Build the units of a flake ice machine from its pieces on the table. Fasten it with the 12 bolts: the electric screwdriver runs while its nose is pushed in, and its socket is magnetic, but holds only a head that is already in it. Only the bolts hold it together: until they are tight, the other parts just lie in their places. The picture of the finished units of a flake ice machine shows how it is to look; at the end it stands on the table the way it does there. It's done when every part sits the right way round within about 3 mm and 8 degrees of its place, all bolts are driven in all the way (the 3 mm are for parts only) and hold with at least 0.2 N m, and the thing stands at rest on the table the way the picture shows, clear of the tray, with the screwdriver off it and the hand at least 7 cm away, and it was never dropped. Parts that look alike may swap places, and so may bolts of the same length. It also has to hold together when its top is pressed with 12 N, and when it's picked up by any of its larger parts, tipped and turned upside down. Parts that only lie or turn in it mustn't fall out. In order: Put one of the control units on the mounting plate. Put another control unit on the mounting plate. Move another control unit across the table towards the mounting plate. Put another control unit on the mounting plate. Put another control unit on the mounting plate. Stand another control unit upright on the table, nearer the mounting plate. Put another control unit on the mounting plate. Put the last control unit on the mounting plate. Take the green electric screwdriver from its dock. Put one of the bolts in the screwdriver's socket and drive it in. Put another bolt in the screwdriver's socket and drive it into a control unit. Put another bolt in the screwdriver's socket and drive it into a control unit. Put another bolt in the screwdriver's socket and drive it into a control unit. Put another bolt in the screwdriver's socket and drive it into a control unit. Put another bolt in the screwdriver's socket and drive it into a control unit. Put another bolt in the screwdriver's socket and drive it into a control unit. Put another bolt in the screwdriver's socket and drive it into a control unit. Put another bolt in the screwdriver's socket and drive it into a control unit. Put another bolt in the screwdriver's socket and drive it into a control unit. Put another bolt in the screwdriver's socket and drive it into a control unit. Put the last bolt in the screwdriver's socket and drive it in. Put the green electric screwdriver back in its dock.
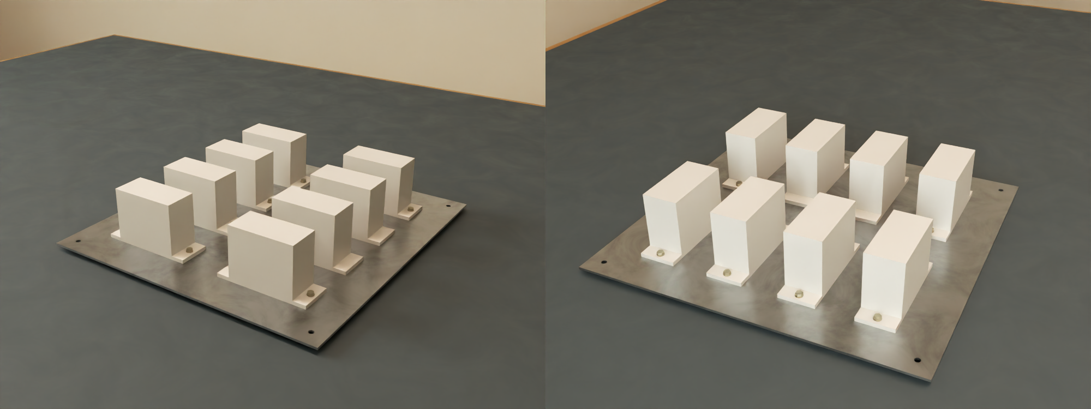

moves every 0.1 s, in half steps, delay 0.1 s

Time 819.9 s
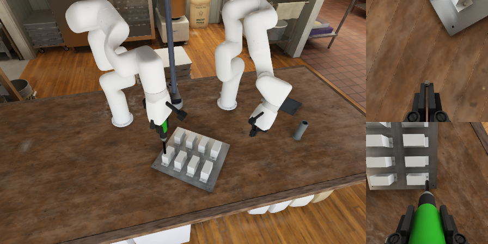C546 R482647386507600496456500410034e410576472 L588699420465591477444500583002e565576502

R603470499498520504500 L414492425478528540500
R604472500497522502500 L419492428481526540500
R604480503498524501500 L425492429482524539500
R606484506497526500500 L429494434484522538500
